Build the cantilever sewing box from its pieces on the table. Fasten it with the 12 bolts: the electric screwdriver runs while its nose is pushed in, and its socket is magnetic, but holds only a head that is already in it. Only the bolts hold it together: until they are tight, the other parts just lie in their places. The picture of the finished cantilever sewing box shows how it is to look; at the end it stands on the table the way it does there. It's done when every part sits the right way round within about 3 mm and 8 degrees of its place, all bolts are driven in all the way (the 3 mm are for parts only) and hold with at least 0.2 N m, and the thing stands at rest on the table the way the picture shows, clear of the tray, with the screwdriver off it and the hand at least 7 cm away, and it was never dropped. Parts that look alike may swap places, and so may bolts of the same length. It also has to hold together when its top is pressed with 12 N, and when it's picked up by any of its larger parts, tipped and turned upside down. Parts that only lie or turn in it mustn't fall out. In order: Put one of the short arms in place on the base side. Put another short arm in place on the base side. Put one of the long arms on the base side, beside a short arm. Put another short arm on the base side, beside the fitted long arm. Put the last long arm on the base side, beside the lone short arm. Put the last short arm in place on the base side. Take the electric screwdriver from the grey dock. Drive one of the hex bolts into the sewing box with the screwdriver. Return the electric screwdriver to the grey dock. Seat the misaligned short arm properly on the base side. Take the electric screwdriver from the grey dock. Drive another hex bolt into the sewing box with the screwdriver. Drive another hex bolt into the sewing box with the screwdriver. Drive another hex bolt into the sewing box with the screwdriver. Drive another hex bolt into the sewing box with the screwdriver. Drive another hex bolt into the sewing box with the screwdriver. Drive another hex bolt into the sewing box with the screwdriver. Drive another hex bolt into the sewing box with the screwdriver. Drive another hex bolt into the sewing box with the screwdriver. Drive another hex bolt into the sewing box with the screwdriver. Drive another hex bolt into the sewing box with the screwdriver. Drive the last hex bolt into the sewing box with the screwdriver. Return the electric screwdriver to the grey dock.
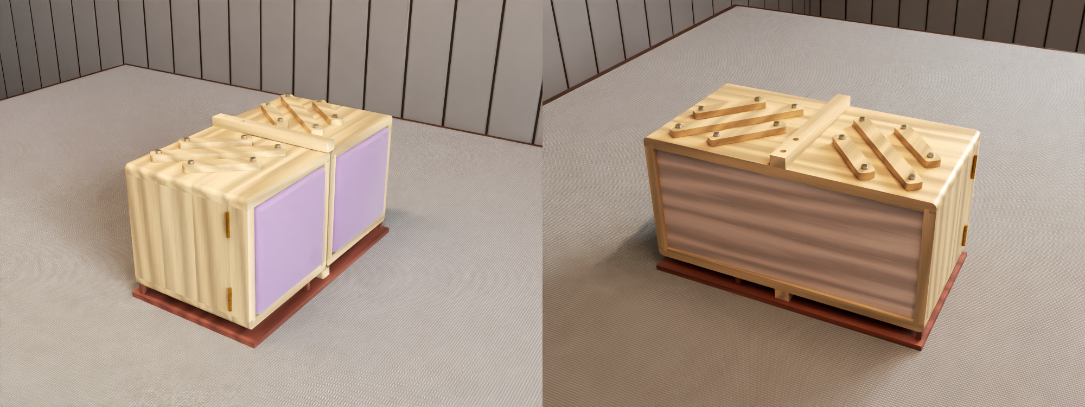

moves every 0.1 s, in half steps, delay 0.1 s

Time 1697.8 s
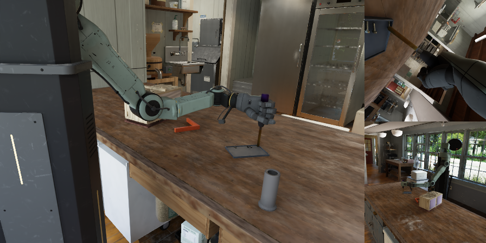C519 R586567463529503404595505530000t544576623i527550577m507549578r487545571e471557459

hold
hold
hold
hold
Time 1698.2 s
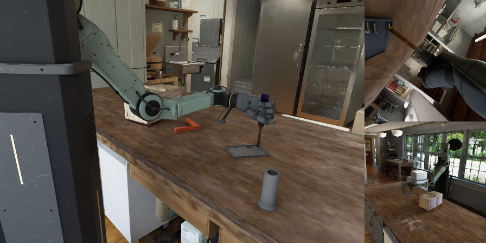C519 R586567463529503404595505530000t544576623i527550577m507548577r487545571e471557459

hold
hold
hold
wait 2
Ri500507494
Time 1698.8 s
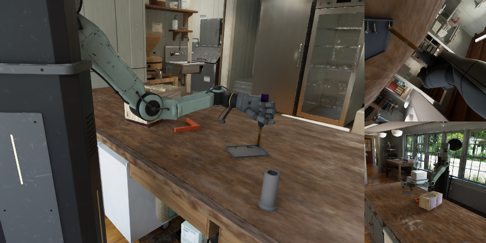C519 R586567463529503404595505530000t544576623i527550577m507548577r487545571e471557459

hold
Rr499501499
hold
hold
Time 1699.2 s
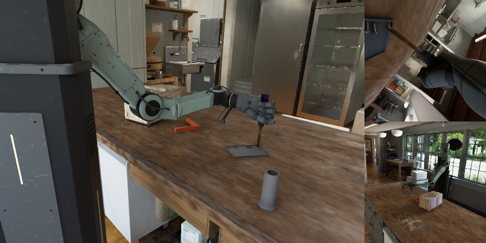C519 R586567463529503404595505530000t544576623i527550577m507548577r487545571e471557459

hold
hold
Ri501507493
Rr500502498
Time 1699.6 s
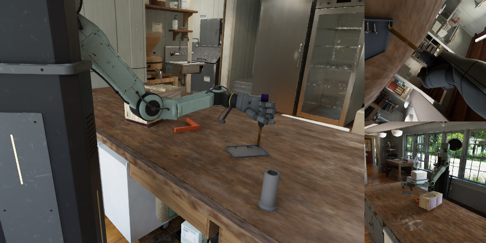C519 R586567463529503404595505530000t544576623i527550577m507548577r486545571e471557459

hold
Rr501501498
hold
hold
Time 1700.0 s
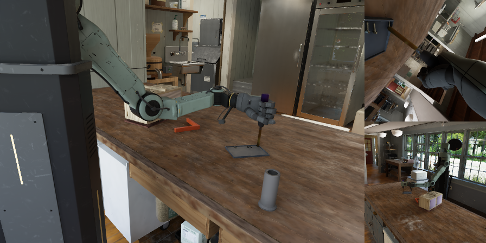C519 R586567463529503404595505530000t544576623i527550577m507548577r486545571e471557459

Ri501507493
hold
hold
Rr500501499
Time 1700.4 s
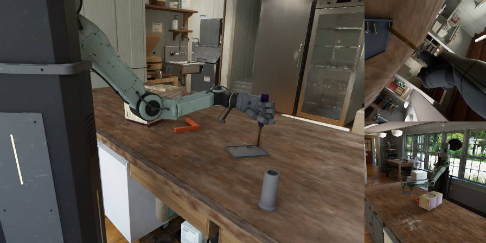C519 R586567463529503404595505530000t544576623i527550577m507548577r487545570e471557459

hold
hold
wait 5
R503500499500492500500r499501499
R506500499500488500500
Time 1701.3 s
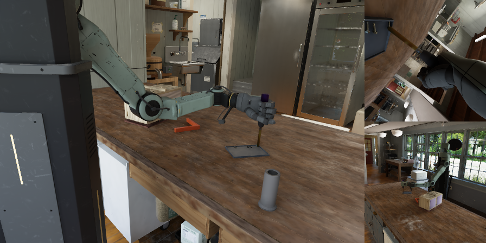C519 R586567463530503405595505530000t544576623i527550577m507548577r487545571e471557459

R501498498i502507494
R497498498500502500500
R496498500499510502500
R493498500499516502500
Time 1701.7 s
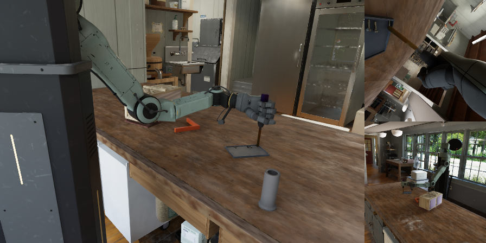C519 R586567463532504405594505533000t544576623i528550577m507548577r486545571e469559457

R491500499500516500500r500501499
R493500500500516500500i500507493
R494498499500512500500
R496498500500508500500
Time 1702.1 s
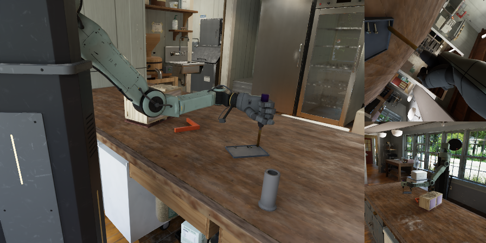C519 R584566462521503402598506521000t544576623i527550577m507548577r486545571e473554461

hold
Rr501501498
hold
hold
hold
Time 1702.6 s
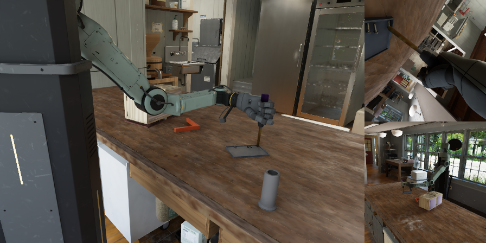C519 R584566462519503402598506519000t544576623i527550577m507548577r487545571e474553463

hold
hold
hold
Rr499501499
hold
Ri501507494
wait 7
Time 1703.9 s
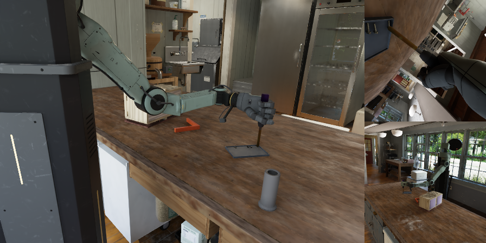C519 R584566462519503402598506519000t544576623i527550577m507548577r486545571e474553463

hold
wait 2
Rr501502498
hold
hold
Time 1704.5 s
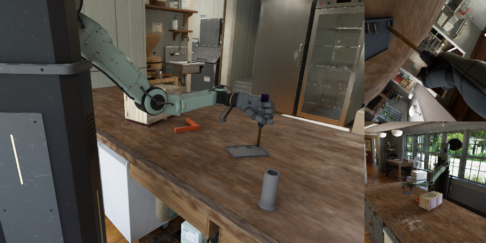C519 R584566462519503402598506519000t544576623i527550577m507548577r487545571e474553463

hold
Rm499503498
Rr499501498
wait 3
Ri500507493m500503497
hold
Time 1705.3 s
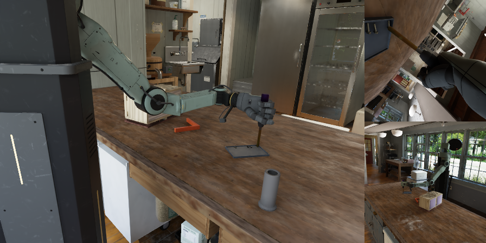C519 R584566462519503402598506519000t544576623i527550577m506548577r486545571e474553463

hold
hold
Rr500501499
Rm501503498
hold
hold
hold
Ri501507493
Rm500503497
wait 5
Ri501507494m499503497
Rr501501498
R500498500
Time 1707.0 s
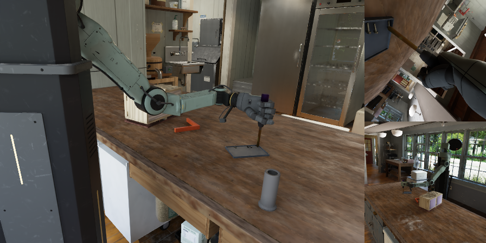C519 R584566462519503402598506519000t544576623i527550577m507548577r487545571e474553463

R500494500
R494484499500498500500
R479472496500494500500m500503498
R464466494503490499500r499501499
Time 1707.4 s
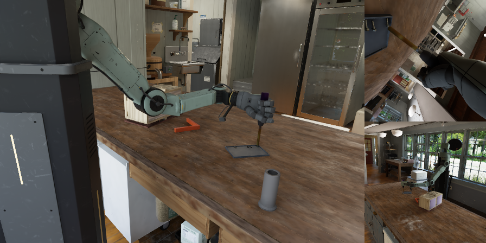C519 R583564462520502402598506520000t544576623i527550577m507548577r487545571e474554462

R450476490503488499500
R439490488500484500500
R435502490498484499500
R439512492499486497500
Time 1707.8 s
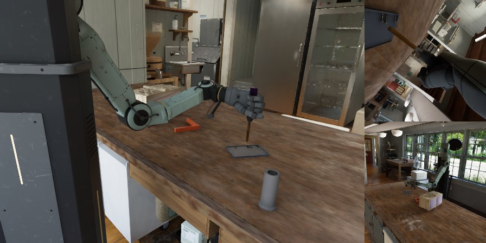C519 R572560460531503405595506531000t544576623i527550577m507548577r486545571e461565455

R449520494501488498500
R474512496500494500500
R494502499
hold
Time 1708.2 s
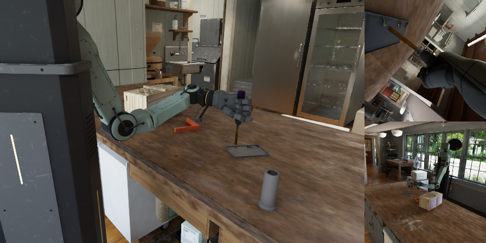C519 R563563459538503408592505538000t544576623i527550577m507548577r486545571e449572447

R502500501
Rm501503497
hold
hold
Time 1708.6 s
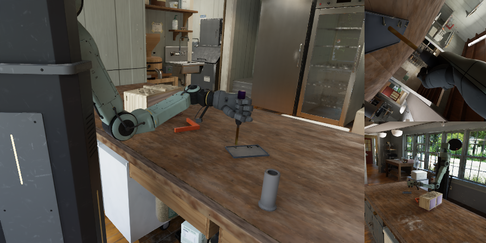C519 R563563459538502407592506538000t544576623i527550577m507548577r486545571e449572448

hold
hold
hold
Rm499503498
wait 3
Rr501500498
Ri501507493
Rm500503497
hold
hold
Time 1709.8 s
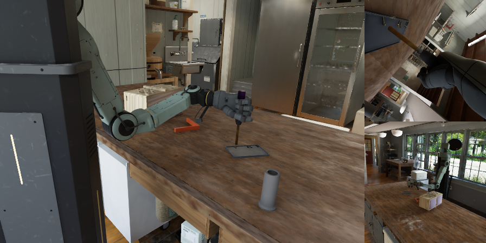C519 R564563459538502407592506538000t544576623i527550577m507548577r487545570e449572448

Rr499501499
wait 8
Rr500502499
hold
hold
Rm500503498
hold
hold
hold
hold
hold
Rr500501498
hold
hold
Ri500507494
hold
hold
R500500500
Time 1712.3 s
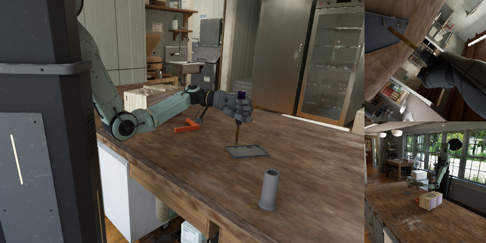C519 R564563459538502407592506538000t544576623i527550577m507548577r487545571e449572448

R500502500
R500506500
R501512498
R501512498
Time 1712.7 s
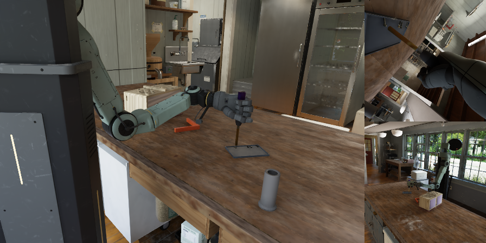C519 R564565459538502407593505538000t544576623i527550577m507548577r487545571e449572448

R501508498502500501500i501507494
R500506500
R498504499
R498504499
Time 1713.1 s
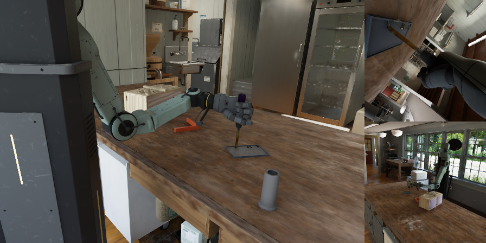C519 R564566459537503407593506538000t544576623i527550577m507548577r487545571e449572447

hold
hold
hold
hold
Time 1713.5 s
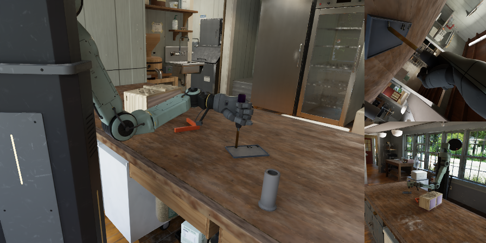C519 R564567459537504407593505538000t544576623i527550577m507548577r487545571e449572447

Rr500501499
hold
Ri501507493
hold
hold
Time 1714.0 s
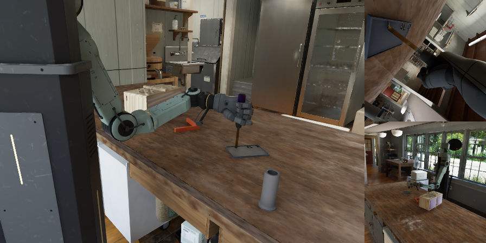C519 R564567459537504407593505538000t544576623i527550577m507548577r487545571e449572447

hold
hold
hold
hold
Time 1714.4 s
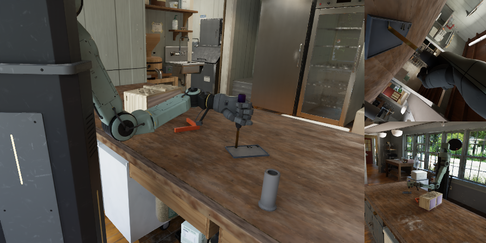C519 R564567459537504407593505538000t544576623i527550577m507548577r487545571e449572447

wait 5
Rm500503497
hold
hold
hold
R502504501500496500500
R504504498500492500500i502507493
R508502495500486500500
R509502494497486501500
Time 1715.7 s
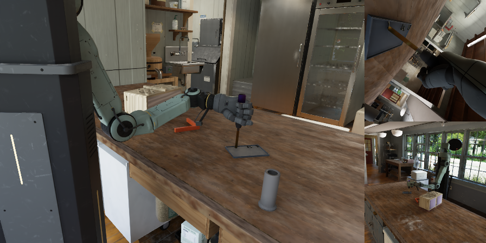C519 R564567459540504408591505540000t544576623i527550577m507548577r487545571e448572446

R503502495497496501500
R498502499498508499500
R493502500498514499500i500507494
R491502499497518501500
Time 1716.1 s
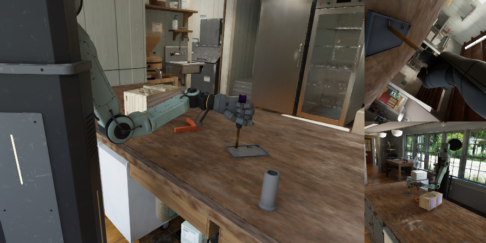C519 R565567458543504410590505543000t544576623i528550577m507548577r487545571e447573445

R491500499497518501500
R491500499498518499500
R491500499500520500500
R491500499500520500500
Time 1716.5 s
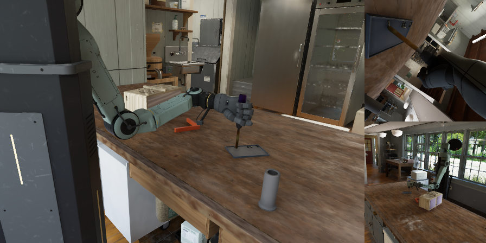C519 R563567458531504405595505531000t544576623i527550577m507548577r487545571e451570449

R491500499498518499500
R492500497499518502500
R492500497499518502500
R494500499500516500500
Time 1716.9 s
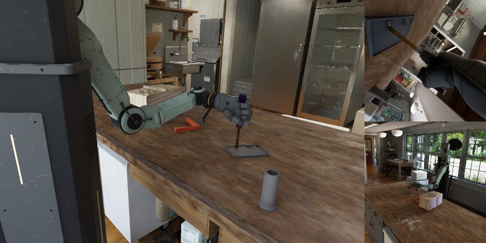C519 R560567457517504402598506517000t544576623i527550577m507548577r487545571e456567454

R496500500500512500500
R497500501498508499500m500503498r500500498
hold
hold
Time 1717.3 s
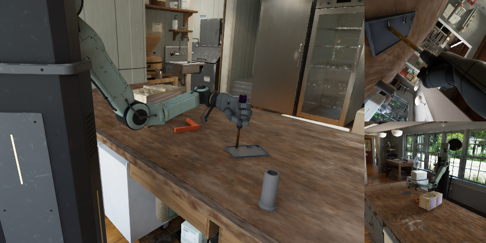C519 R559567457508504400600506508000t544576623i527550577m507548577r487545571e459565457

Rr500501498
hold
hold
hold
hold
hold
hold
Rr500501499
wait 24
Rr499501498
hold
hold
Rm500503497
hold
Rr500501498
hold
Rr501501499
hold
hold
hold
hold
hold
hold
hold
hold
Rm500503498
hold
hold
hold
